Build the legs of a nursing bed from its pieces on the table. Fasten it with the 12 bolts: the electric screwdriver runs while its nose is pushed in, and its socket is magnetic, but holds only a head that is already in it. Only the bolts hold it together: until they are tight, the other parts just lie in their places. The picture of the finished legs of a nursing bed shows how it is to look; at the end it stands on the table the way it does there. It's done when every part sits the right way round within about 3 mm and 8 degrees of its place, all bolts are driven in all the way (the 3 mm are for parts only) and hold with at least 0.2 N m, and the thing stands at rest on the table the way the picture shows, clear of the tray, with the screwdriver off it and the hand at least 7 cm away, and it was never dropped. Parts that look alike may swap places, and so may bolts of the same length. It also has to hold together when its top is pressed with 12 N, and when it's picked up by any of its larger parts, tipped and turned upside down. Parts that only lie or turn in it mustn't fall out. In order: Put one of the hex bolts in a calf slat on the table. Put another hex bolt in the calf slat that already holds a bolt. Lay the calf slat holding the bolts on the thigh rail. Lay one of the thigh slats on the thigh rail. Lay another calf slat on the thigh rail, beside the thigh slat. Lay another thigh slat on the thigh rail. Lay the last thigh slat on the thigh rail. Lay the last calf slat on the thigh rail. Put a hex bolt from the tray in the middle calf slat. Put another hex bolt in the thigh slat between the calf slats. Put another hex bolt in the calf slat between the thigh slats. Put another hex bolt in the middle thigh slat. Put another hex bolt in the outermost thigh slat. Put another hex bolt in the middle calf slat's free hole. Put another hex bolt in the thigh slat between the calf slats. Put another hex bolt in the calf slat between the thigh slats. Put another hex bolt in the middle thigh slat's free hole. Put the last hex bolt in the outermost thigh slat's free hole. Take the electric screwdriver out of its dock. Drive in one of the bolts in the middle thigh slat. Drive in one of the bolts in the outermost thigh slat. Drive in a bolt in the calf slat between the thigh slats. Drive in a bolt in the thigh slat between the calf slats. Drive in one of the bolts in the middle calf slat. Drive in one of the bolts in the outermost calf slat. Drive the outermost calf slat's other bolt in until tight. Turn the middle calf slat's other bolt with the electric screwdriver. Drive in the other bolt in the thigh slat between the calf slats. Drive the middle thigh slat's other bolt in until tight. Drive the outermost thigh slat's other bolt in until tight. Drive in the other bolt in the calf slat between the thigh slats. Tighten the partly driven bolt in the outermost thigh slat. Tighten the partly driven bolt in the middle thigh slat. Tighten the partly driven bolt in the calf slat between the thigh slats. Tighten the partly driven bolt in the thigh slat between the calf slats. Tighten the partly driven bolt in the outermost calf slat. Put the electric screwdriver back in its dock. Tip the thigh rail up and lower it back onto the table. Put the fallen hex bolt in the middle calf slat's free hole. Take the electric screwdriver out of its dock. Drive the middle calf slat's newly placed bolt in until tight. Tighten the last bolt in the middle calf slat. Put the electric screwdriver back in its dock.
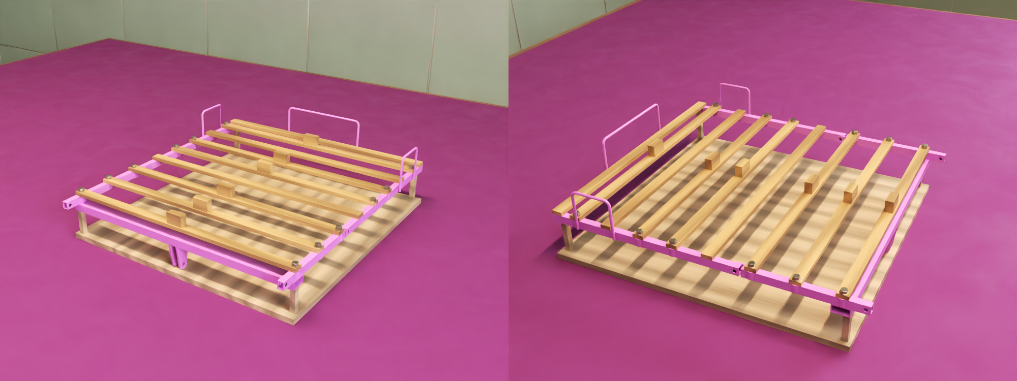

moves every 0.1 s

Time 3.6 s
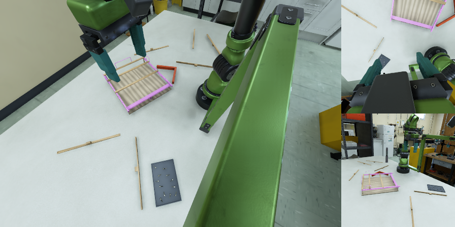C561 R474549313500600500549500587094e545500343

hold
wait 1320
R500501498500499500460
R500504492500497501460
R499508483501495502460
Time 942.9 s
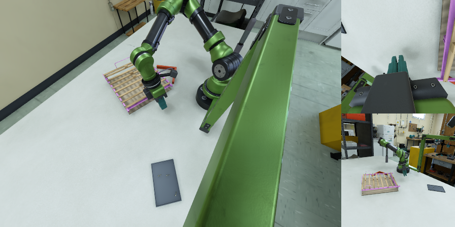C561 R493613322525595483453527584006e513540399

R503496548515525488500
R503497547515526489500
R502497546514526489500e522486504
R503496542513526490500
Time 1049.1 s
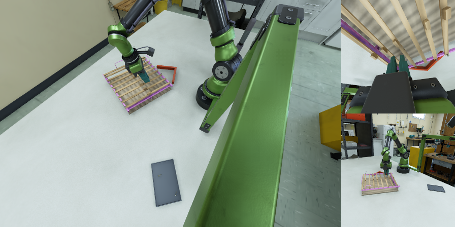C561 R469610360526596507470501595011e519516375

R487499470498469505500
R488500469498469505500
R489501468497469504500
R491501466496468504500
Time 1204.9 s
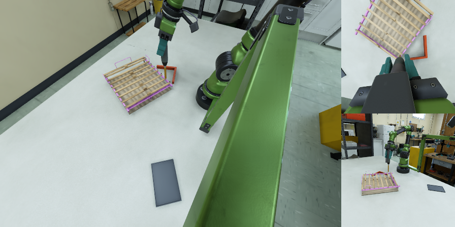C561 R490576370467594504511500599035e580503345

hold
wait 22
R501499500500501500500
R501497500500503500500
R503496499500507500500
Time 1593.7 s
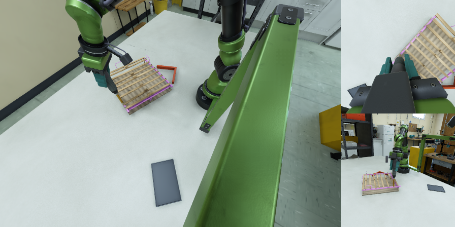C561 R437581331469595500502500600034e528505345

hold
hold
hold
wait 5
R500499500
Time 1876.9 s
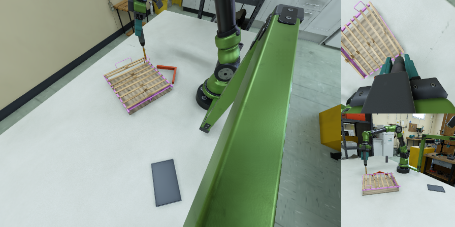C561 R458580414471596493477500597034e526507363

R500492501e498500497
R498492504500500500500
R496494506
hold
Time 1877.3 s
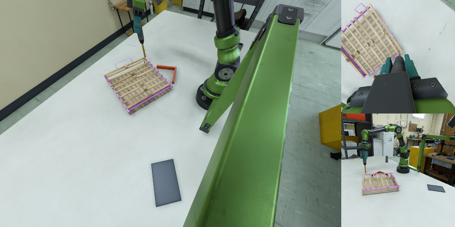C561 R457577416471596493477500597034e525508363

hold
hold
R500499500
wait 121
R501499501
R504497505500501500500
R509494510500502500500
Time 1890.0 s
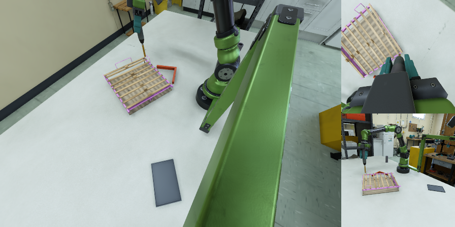C561 R457577416471596493478500597034e525508363

R518490519500504500500
R526488527500506500500
R533487532500508500500
R538487534500509500500
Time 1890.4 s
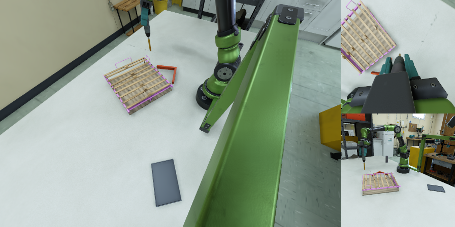C561 R467573427471595495486500599034e528507366

R542488535500509500500
R543489533500509500500
R545489530500509500500
R547489527501509500500
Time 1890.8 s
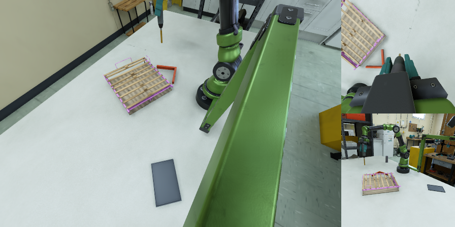C561 R485568441470595499499501600034e533507370

R546491524501509500500
R546493522500509499500
R547493520500509499500
R551493519500509500500
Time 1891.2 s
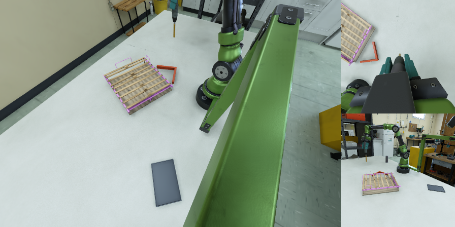C561 R503565449470595503511500599034e538506372

R553493516500510500500
R553494514500510500500e508500505
R551495510500509500500
R549496507500509499500
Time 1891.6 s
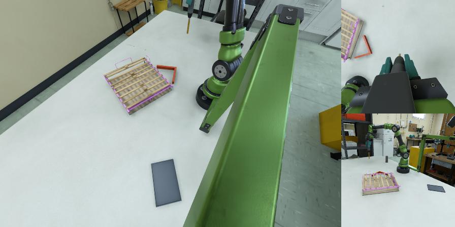C561 R527563456471595508526500597034e542506374

R550496504500509499500
R553496501500510500500
R556496498500510500500
R556496496500510500500
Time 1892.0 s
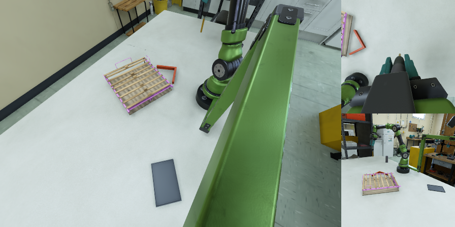C561 R550561457472595512540500592034e547505375

R554496494500509500500
R552495492500509500500
R552496489500510499500
R552497486500510499500
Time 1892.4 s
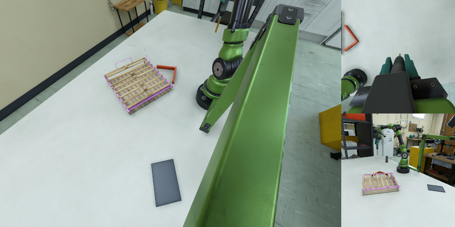C561 R572560454474595516552500585034e553505375

R552498483500510500500
R550498480500510500500
R549500477500511500500e508500500
R547503475499511500500
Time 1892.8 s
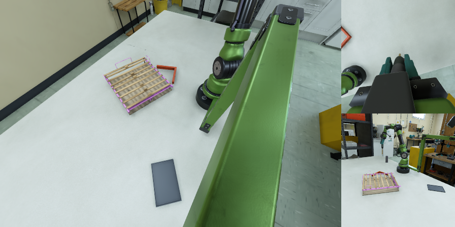C561 R591559447476595519563500578034e558504375

R540505477499509500500
R532506482500507499500
R519505489500504499500e501502504
R509504494
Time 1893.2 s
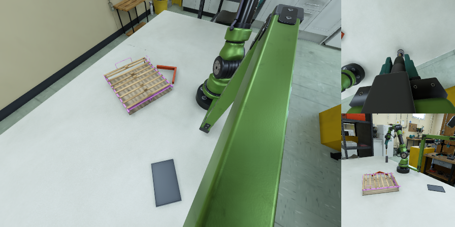C561 R608562438479595522572500569034e560505376

R502502498500501500500
hold
R500499500
hold
hold
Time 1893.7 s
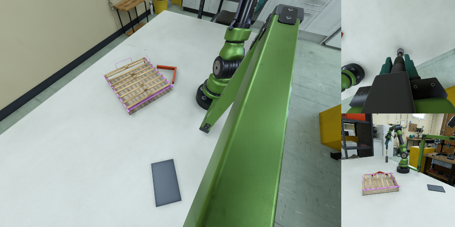C561 R608563438479595522573500568034e560505376

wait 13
R500500500
R500504500
R500509500
R500518500
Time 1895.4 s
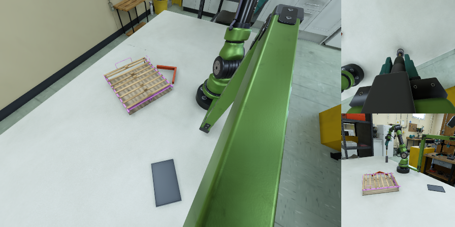C561 R608565438479595522573500568034e560505376

R500526499
R500530499499500499500e496504510
R500530499
R500530499
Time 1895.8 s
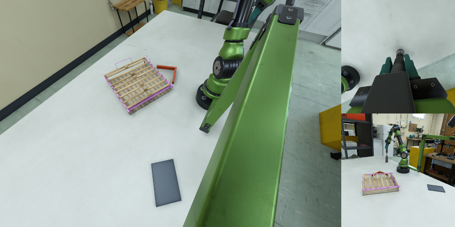C561 R608579437480596521573500568034e559506380

R501529499
R501524499
R501517499
R501512500
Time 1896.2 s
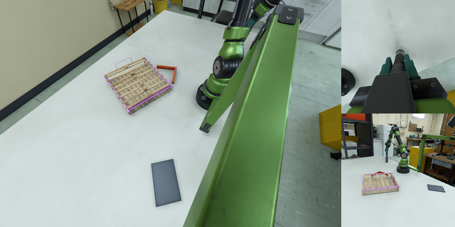C561 R609588437480596521573500568034e559508383

R500510500
R500508500
R501505500
R501503500
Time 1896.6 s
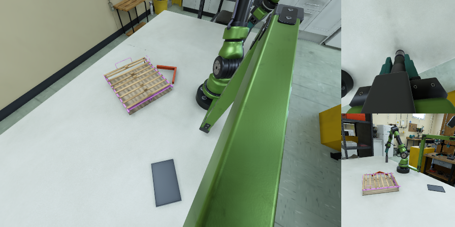C561 R609591437480596521573500568034e559509385

R500502500500500500521
hold
hold
hold
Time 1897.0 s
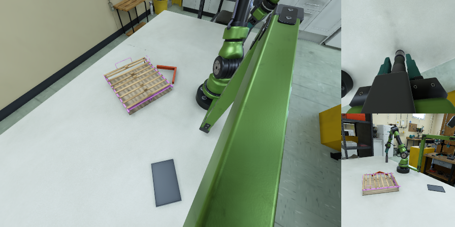C561 R609592437480596521573500568048e559509385

hold
hold
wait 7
R501500499
R503501497
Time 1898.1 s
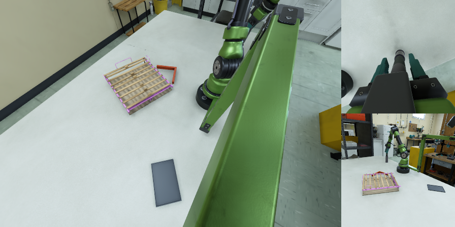C561 R609592437480596521573500568055e559509385

R506501493e501501501
R510500488e500502504
R514498484e500503505
R517496482e502503505
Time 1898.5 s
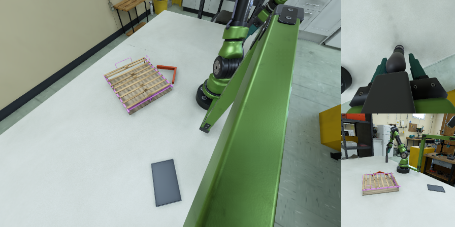C561 R613592433480596521573500568055e560510386

R517492482
R514487485e504498497
R510486489
R506490493
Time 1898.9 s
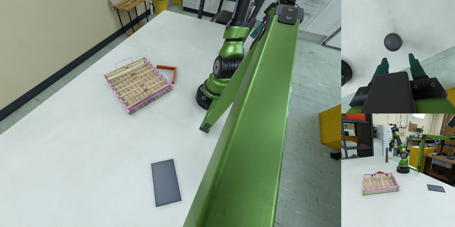C561 R619587426480596522573500568055e562509386

R504494497
hold
R500500500
hold
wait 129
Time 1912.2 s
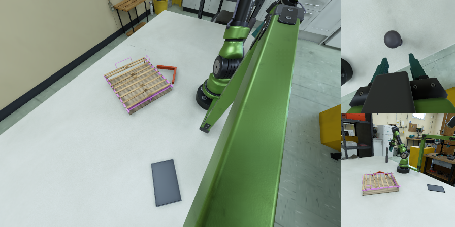C561 R620586425480596521573500568055e562509385

R500498499
R498493499
R493487496500500500469
R484482490
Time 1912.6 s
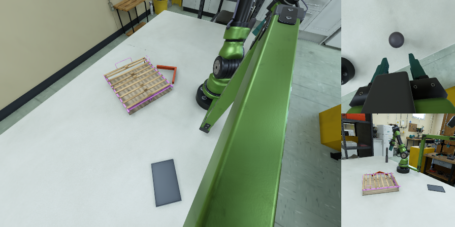C561 R618583425480596521573500568055e561508382

R477481485
R477485484e490485458
R480490484
R482494485
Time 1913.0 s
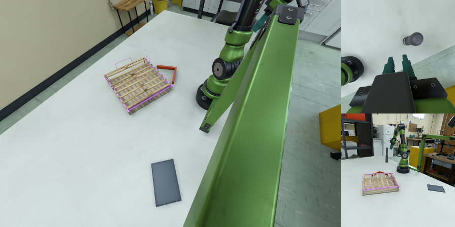C561 R609576417480596522573500568024e558501365

R483495486e525493438
R476492484e531500427
R467486481
R459490492
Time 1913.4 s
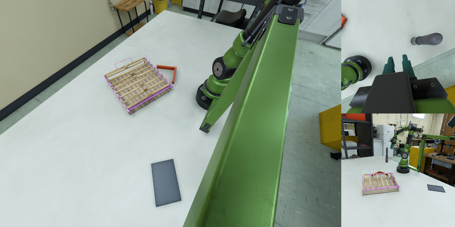C561 R599573411481596522573499568024e568501336

R456495506500499500500
R452501516499497500500
R451505520499493500500
R450511521498488499500
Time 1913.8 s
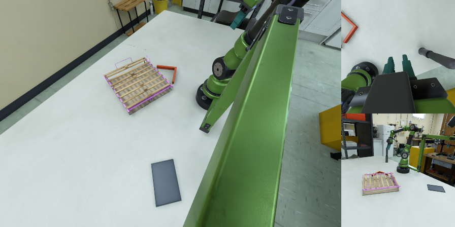C561 R580573416481596520570499572024e569502332

R450516519498484498500
R450518515498482498500
R449517511498481497500
R449516507498480497500
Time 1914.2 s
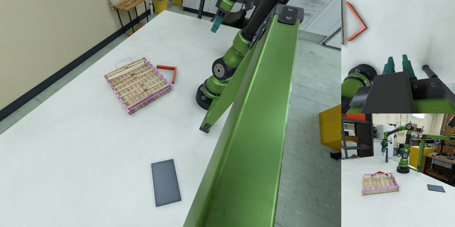C561 R556581423481598510546499589024e565500342

R449516504498481497500
R451517501499482497500
R452517498499483497500
R452516494499483497500
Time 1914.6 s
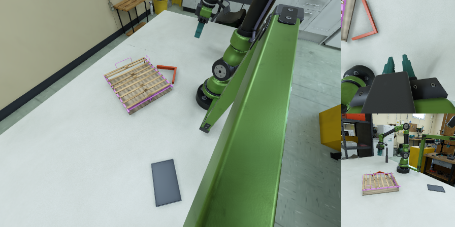C561 R537587423484599504524500597024e559499350

R451515491499482497500
R451515487500482497500
R451514484500482497500
R452514481500482497500
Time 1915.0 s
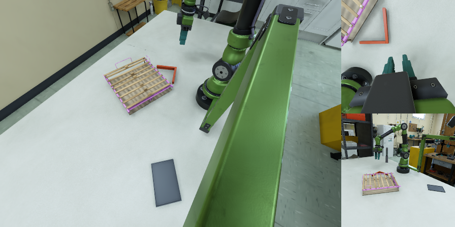C561 R514594417489599499494500600024e552500356

R453515478500483497500
R456516473501483497500
R458517470501483497500
R461516468501483497500
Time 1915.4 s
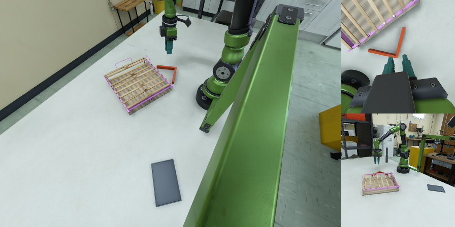C561 R495601405495600498469500595024e544501358

R462514466501483497500
R464514463501483498500
R467515460501484498500
R472516463501486498500
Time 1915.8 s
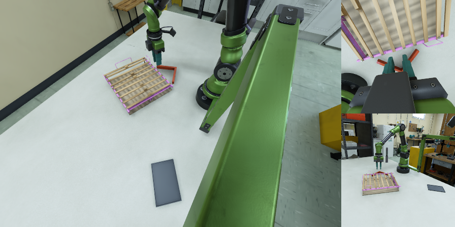C561 R481607389500600500447500585024e536503358

R477517469501488498500
R486515480500492499500
R493511491500496500500
R498506498
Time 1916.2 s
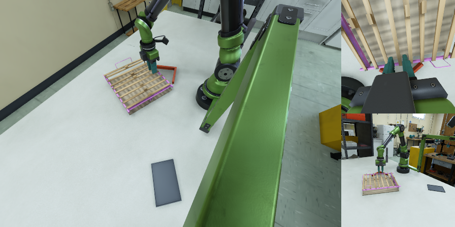C561 R476613382501600500439501579024e530505358

R500503500
hold
hold
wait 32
R500501500
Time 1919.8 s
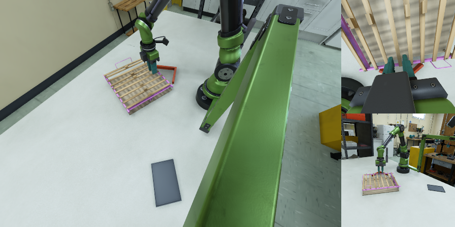C561 R476614382501600500439500579024e529505359

R500503500
R499506500
R499509501
R499510501
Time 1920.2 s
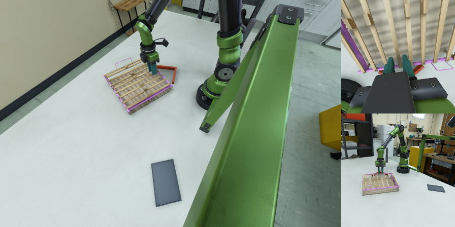C561 R475616382501600500439500579024e528506359

R500509500
R500507500
R500505500
hold
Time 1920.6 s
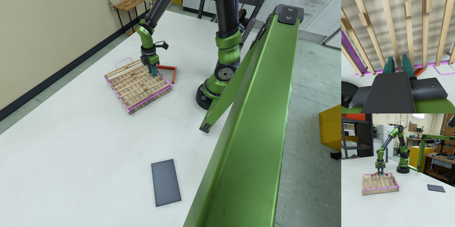C561 R475619382501600500439500579024e526507360

R500501500
R500500500500500500476
hold
hold
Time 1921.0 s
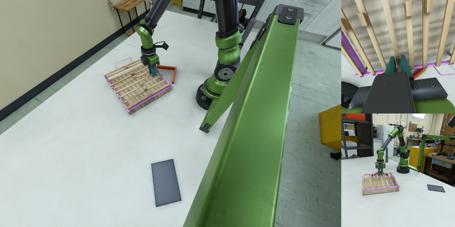C561 R475619382501600500439501579010e526507360

hold
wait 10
R500499500501500499500
R499497500
R499493499502500497500
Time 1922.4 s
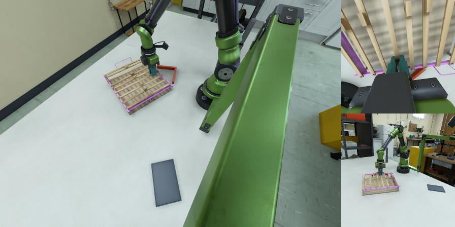C561 R475619382501600500439500579010e526507360

R498489499503500496500
R498486498504500495500
R497485498504500495500
R496483497504500494500
